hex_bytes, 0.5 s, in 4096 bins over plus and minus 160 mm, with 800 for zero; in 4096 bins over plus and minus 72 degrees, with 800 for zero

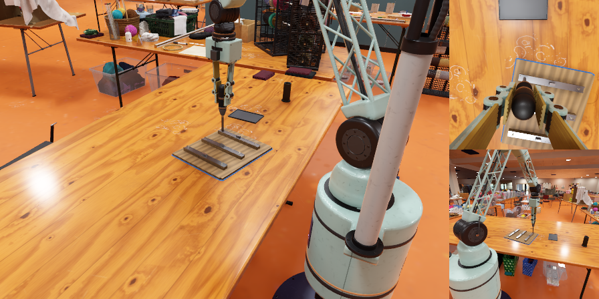R -3 553 1375, -1 100 0, 78 1 -62, 35. Base. Camera 728, 0 50 87, 100 -1 0

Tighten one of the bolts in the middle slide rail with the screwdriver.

7C880A66B800800800FFF800800800
